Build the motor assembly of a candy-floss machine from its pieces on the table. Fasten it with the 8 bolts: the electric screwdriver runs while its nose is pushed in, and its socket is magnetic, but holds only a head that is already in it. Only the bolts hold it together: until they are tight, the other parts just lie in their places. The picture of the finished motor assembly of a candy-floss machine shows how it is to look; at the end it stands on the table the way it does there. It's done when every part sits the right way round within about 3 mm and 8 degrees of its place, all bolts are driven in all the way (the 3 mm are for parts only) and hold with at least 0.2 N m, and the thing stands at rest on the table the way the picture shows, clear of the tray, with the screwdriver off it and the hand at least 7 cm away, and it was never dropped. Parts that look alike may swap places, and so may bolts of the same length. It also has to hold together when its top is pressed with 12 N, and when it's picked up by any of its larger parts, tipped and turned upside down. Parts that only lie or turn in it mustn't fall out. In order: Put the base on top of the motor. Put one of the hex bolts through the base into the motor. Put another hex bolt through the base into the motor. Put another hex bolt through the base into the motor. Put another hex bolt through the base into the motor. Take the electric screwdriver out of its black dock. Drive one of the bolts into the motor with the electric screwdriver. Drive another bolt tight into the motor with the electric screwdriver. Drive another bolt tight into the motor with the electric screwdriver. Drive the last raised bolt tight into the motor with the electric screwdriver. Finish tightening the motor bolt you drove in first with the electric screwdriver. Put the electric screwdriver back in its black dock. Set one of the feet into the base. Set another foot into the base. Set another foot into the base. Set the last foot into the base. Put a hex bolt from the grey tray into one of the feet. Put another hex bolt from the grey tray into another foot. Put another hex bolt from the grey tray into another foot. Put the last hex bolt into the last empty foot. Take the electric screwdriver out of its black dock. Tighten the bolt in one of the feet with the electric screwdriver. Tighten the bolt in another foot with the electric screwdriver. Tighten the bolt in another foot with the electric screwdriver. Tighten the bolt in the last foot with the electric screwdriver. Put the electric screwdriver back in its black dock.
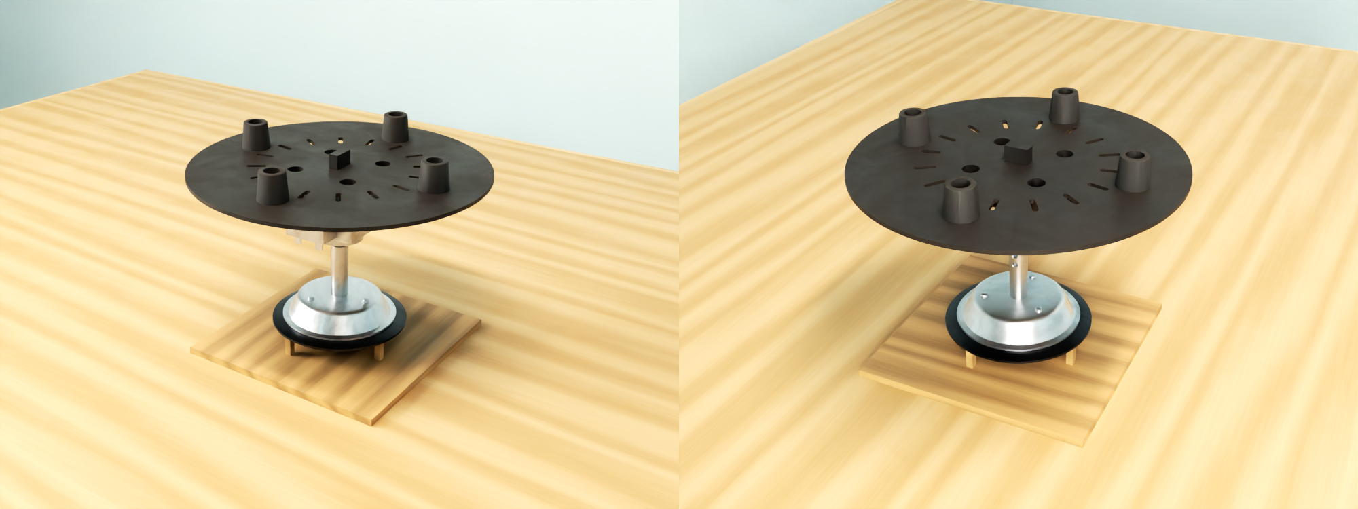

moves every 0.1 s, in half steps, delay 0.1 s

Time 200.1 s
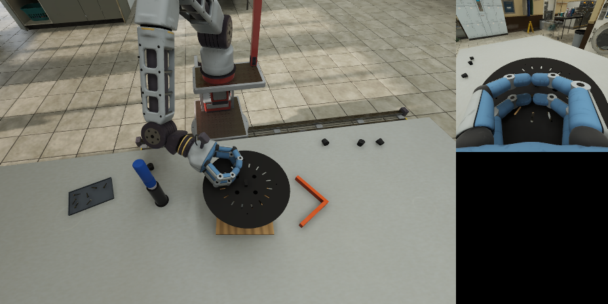C552 R502624329588528462460500408000t518492629i518507628m482509630r482491630e461529405

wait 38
R501500498
R504500497
R505500498
R505500498503500499500
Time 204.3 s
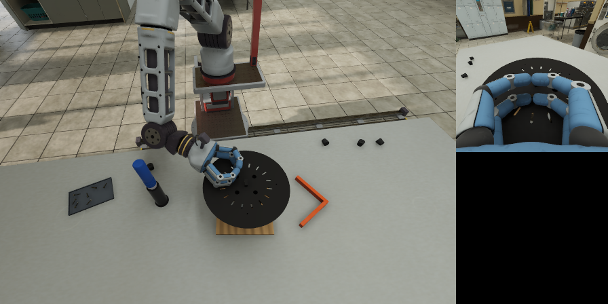C552 R502624328588528462460500408000t518492629i518507628m482509630r482491630e461529405

hold
hold
R500500500
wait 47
Rm500498499r500502499
Rt500498501i500503501m500501500r500499500
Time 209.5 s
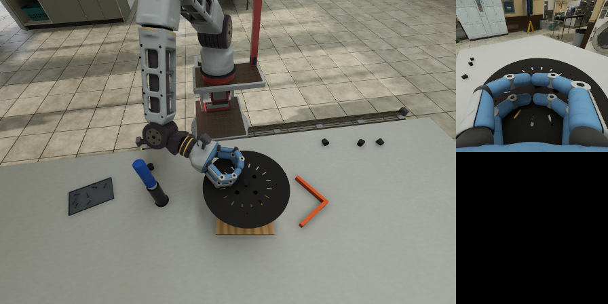C552 R503624328588529462460501408000t518492629i518507628m482509630r482491630e462529405

Rt500496502i500505502m500504501r500497501
Rt500495501i500506502r500496501
hold
hold
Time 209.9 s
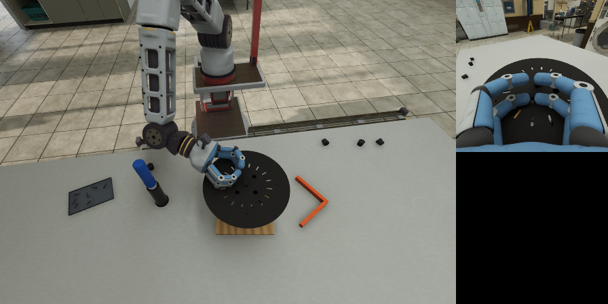C552 R503624328588529462460501408009t518487630i518512630m482512630r482488631e462529405

Rm500501500
hold
hold
hold
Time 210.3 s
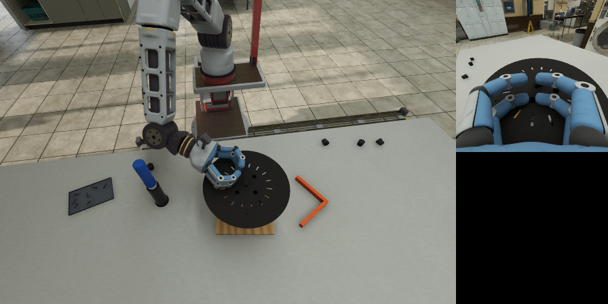C552 R503624328588529462460501408011t518487630i518513630m482513630r482487631e462529405

hold
hold
hold
hold
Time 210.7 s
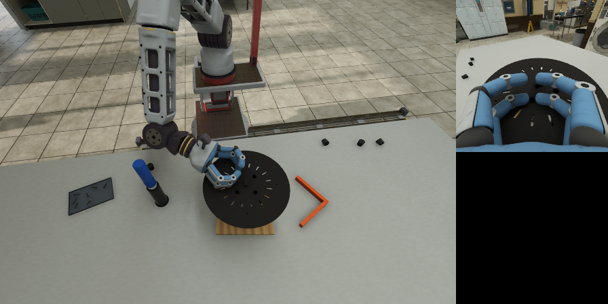C552 R503624328588529462460501408011t518487630i518513630m482513630r482487631e462529405

hold
hold
hold
hold
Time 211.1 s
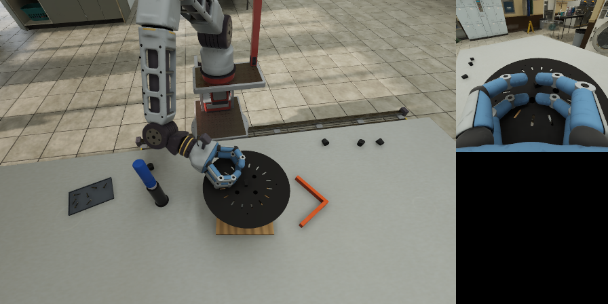C552 R503624328588529462460501408011t518487630i518513630m482513630r482487631e462529405

hold
hold
hold
hold
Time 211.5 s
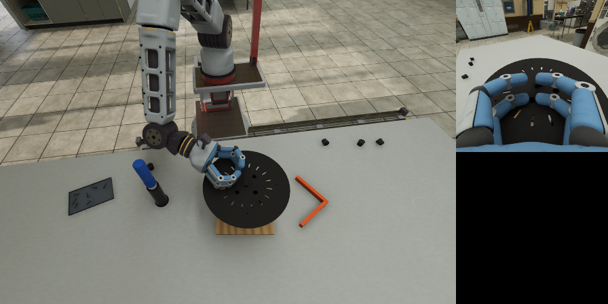C552 R503624328588529462460501408011t518487630i518513630m482513630r482487631e462529405

hold
hold
hold
hold
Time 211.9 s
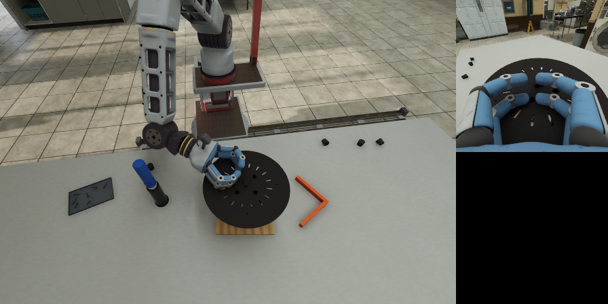C552 R503624328588529462460501408011t518487630i518513630m482513630r482487631e462529405

hold
hold
hold
hold
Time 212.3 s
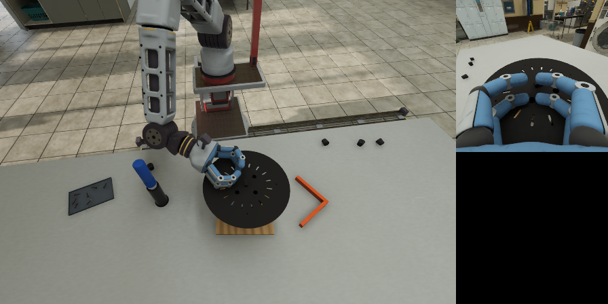C552 R503624328588529462460501408011t518487630i518513630m482513630r482487631e462529405

hold
hold
hold
hold
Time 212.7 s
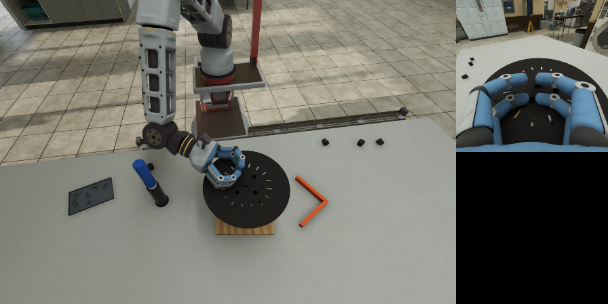C552 R503624328588529462460501408011t518487630i518513630m482513630r482487631e462529405

hold
hold
hold
hold
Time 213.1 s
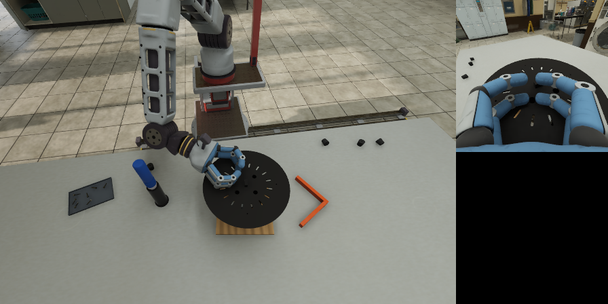C552 R503624328588529462460501408011t518487630i518513630m482513630r482487631e462529405

hold
hold
hold
hold
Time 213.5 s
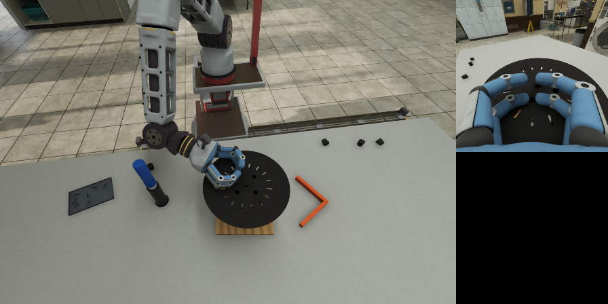C552 R503624328588529462460501408011t518487630i518513630m482513630r482487631e462529405

hold
hold
hold
hold
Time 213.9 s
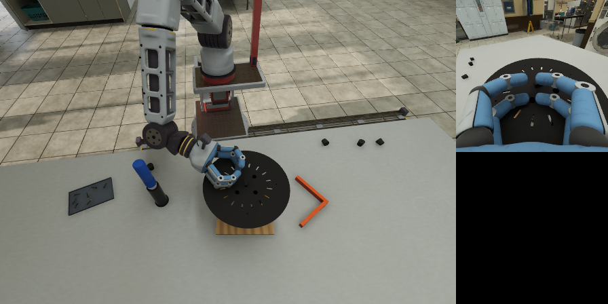C552 R503624328588529462460501408011t518487630i518513630m482513630r482487631e462529405

hold
hold
hold
hold
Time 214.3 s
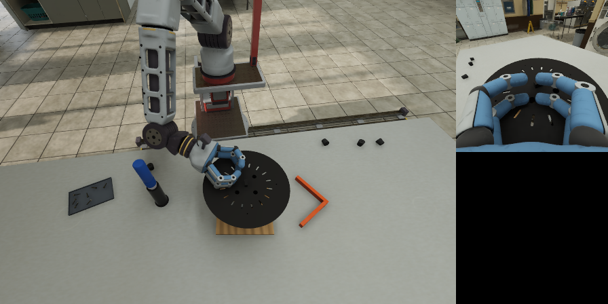C552 R503624328588529462460501408011t518487630i518513630m482513630r482487631e462529405

hold
hold
hold
hold
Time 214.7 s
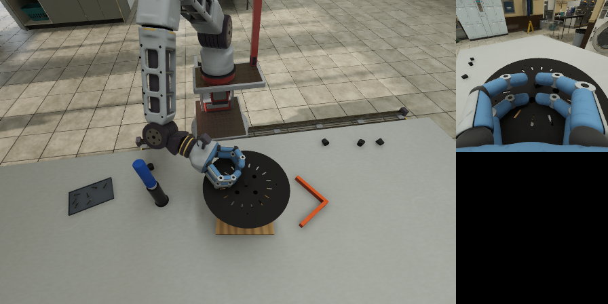C552 R503624328588529462460501408011t518487630i518513630m482513630r482487631e462529405

hold
hold
hold
hold
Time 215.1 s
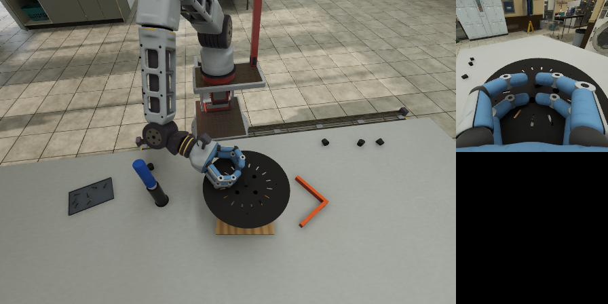C552 R503624328588529462460501408011t518487630i518513630m482513630r482487631e462529405

hold
hold
hold
hold
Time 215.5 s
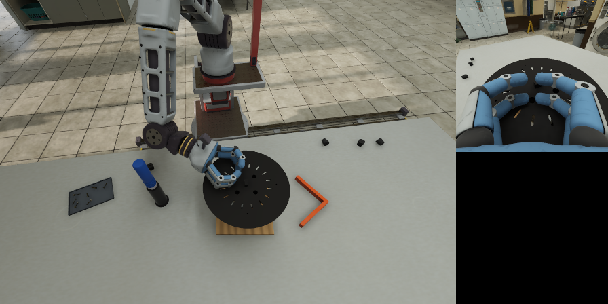C552 R503624328588529462460501408011t518487630i518513630m482513630r482487631e462529405

hold
hold
hold
hold
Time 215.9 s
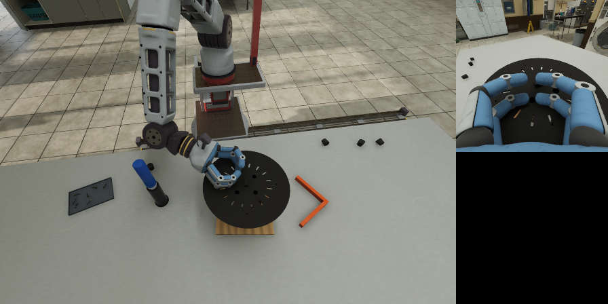C552 R503624328588529462460501408011t518487630i518513630m482513630r482487631e462529405

hold
hold
hold
hold
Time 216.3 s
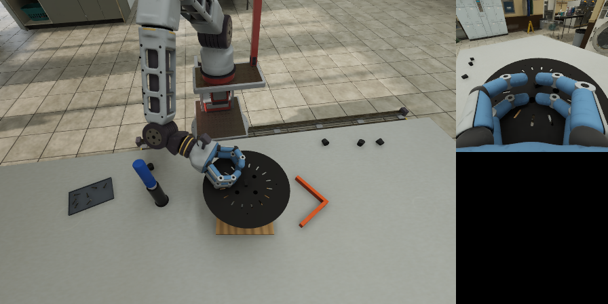C552 R503624328588529462460501408011t518487630i518513630m482513630r482487631e462529405

hold
hold
hold
hold
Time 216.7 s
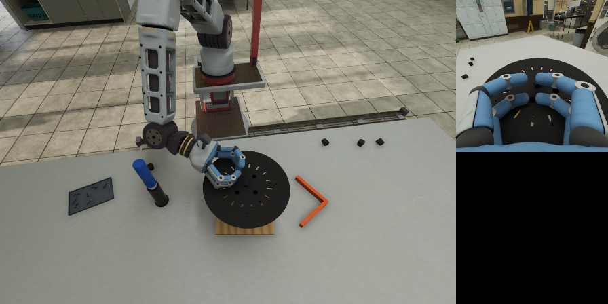C552 R503624328588529462460501408011t518487630i518513630m482513630r482487631e462529405

hold
hold
hold
hold
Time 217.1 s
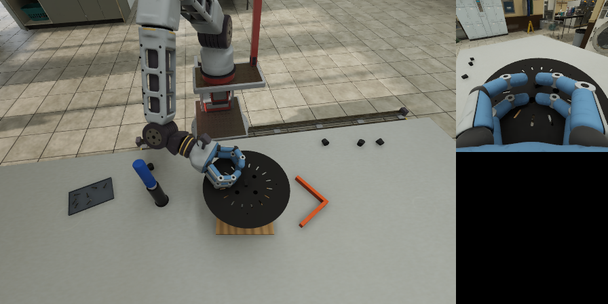C552 R503624328588529462460501408011t518487630i518513630m482513630r482487631e462529405

hold
hold
hold
hold
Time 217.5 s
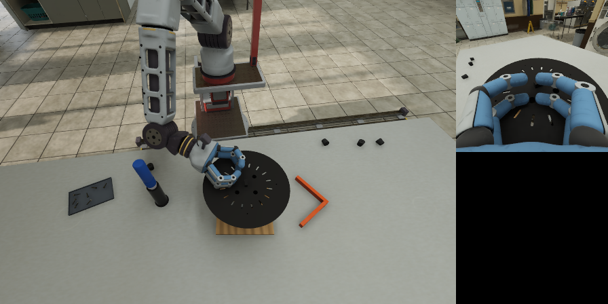C552 R503624328588529462460501408011t518487630i518513630m482513630r482487631e462529405

hold
hold
hold
hold
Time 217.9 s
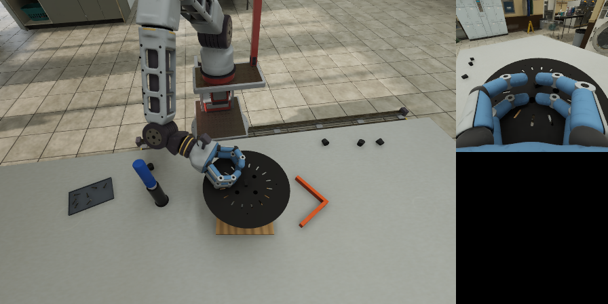C552 R503624328588529462460501408011t518487630i518513630m482513630r482487631e462529405

hold
hold
hold
hold
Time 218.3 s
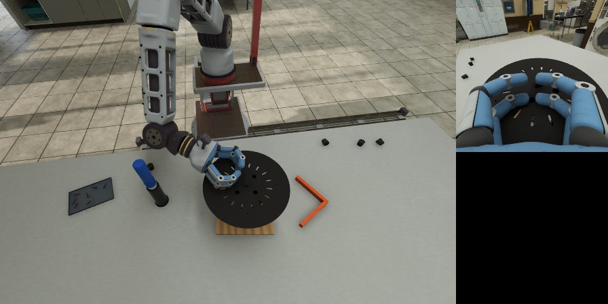C552 R503624328588529462460501408011t518487630i518513630m482513630r482487631e462529405

hold
hold
hold
hold
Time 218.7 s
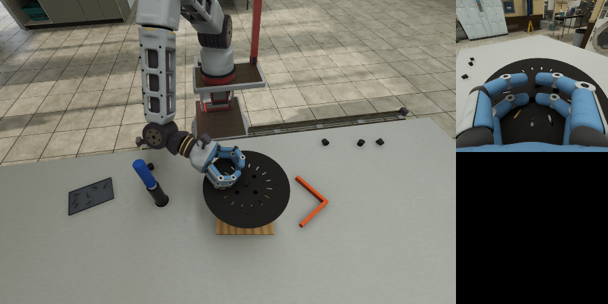C552 R503624328588529462460501408011t518487630i518513630m482513630r482487631e462529405

hold
hold
hold
hold
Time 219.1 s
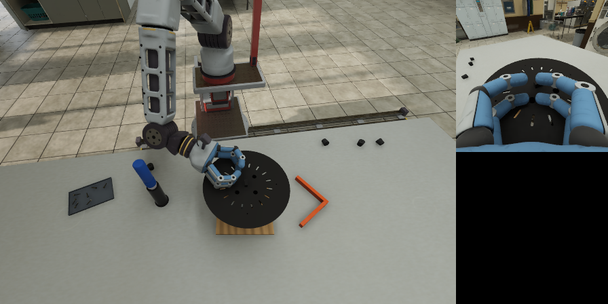C552 R503624328588529462460501408011t518487630i518513630m482513630r482487631e462529405

hold
hold
hold
hold
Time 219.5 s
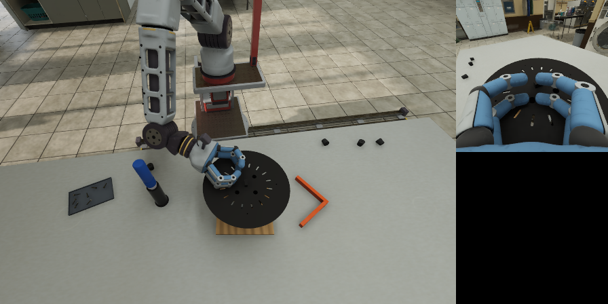C552 R503624328588529462460501408011t518487630i518513630m482513630r482487631e462529405

hold
hold
hold
hold
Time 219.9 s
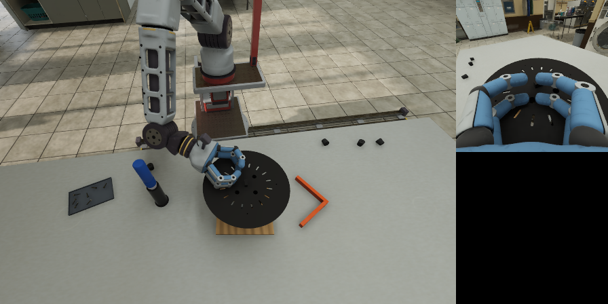C552 R503624328588529462460501408011t518487630i518513630m482513630r482487631e462529405

hold
hold
hold
hold
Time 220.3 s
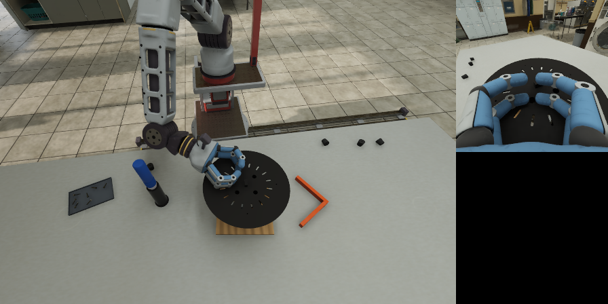C552 R503624328588529462460501408011t518487630i518513630m482513630r482487631e462529405

hold
hold
hold
hold
